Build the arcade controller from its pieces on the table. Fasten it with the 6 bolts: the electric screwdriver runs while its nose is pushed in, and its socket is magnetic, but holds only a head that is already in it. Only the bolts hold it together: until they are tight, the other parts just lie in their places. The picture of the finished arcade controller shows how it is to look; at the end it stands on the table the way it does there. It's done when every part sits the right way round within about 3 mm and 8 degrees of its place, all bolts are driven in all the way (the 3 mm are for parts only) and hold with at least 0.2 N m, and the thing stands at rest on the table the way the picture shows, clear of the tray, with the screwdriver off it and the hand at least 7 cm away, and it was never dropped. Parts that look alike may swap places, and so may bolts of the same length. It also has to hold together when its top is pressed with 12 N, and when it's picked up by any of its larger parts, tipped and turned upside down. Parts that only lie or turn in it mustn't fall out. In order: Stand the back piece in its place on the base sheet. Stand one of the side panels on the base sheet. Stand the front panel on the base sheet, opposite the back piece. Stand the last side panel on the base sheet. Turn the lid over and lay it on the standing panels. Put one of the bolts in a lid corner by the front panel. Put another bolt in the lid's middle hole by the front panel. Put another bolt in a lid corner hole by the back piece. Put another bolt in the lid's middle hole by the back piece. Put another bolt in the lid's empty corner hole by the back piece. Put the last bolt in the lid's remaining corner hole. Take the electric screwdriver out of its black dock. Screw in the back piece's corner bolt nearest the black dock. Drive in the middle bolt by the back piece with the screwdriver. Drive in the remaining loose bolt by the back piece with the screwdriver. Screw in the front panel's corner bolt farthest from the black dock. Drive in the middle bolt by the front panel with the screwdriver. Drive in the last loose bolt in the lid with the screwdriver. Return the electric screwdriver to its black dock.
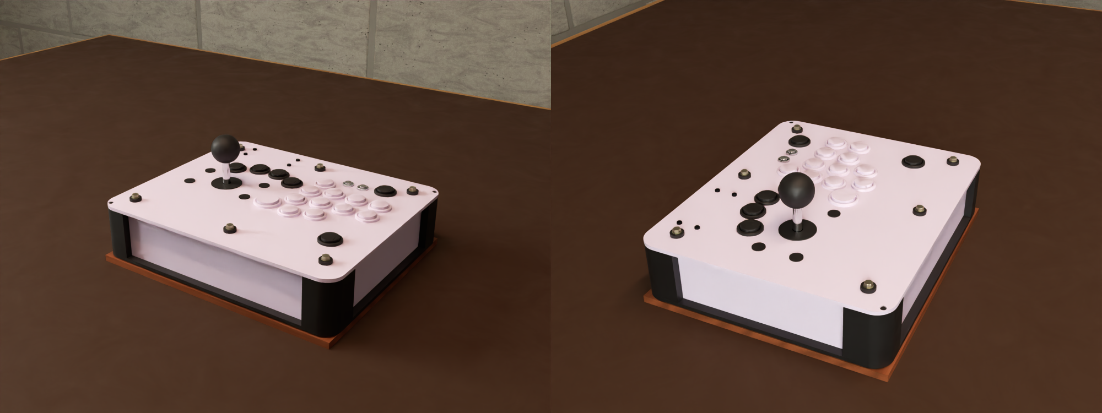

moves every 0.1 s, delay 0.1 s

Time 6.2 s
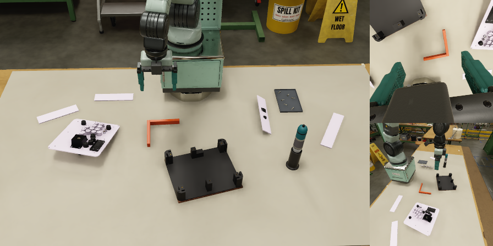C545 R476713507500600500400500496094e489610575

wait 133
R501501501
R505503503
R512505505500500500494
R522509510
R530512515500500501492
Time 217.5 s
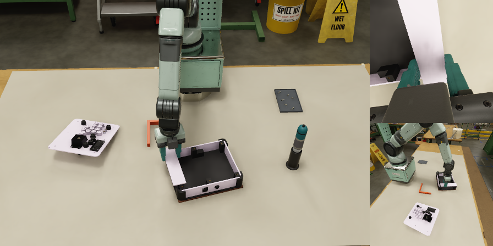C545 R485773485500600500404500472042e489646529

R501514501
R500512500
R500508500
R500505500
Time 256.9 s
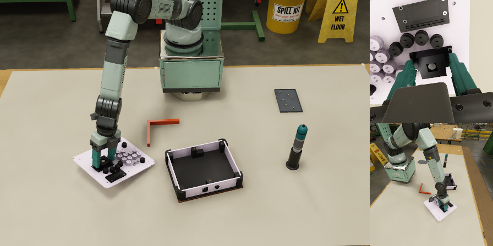C545 R426776481482596480435473429056e457652535

R500486504499502503503
R496484505498504508500
R491485507497507513497
R485485506493511518500
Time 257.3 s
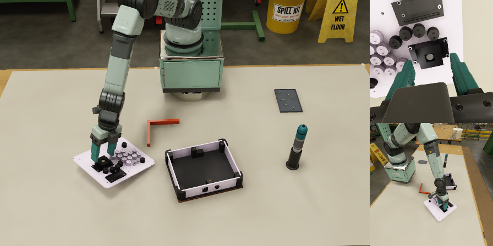C545 R425771483474594479435466432059e462648534

R479486506488513520491
R477486505481513515500
R478486505476512507500
R481489505473509497500
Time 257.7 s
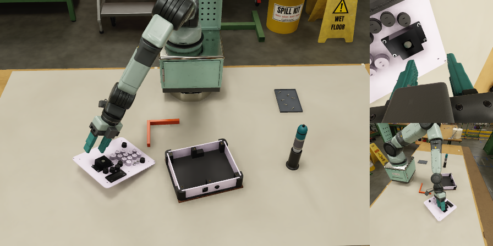C545 R416765486450580468434440454050e488651525

R485493504473505489497
R487494504473502481500
R492495502475499476500
R494495501477497473500e420493542
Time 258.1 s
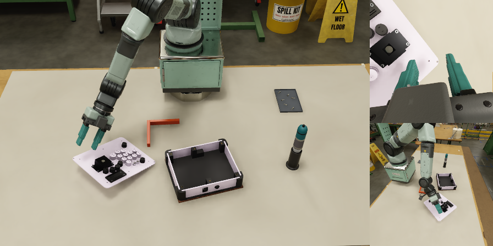C545 R410761487464571439418445484047e464646535

R496496501479496471497
R496497503482495469500
R495498504485495467500e441517540
R495500505489495465500
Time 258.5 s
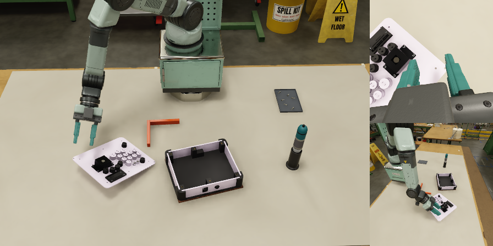C545 R409760488492562422404475490044e443647547

R495501507494495465500
R493504510500497466500
R492507510507499468503e483524503
R490511511514501470500
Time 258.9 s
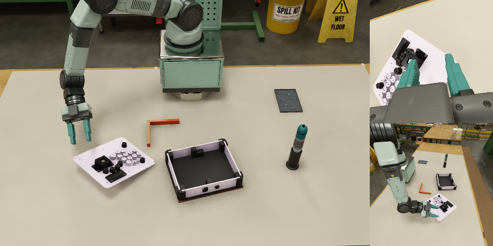C545 R407761491524553419404523487044e427657558

R491513511520502474500
R490515512526504478495
R490516511529506483500
R491515509528507488500
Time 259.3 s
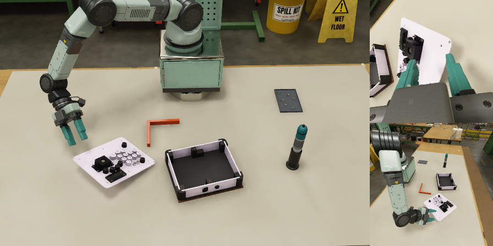C545 R402767496542565436418557504042e425665554

R493513508524506491500
R495510507519505494500
R497506505512503497500
R499503502506502498500
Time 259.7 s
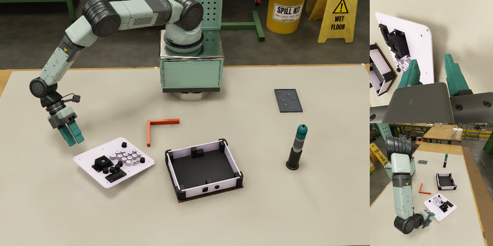C545 R400772499546577455426561529042e429671547

hold
hold
hold
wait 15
R499503500497500497500
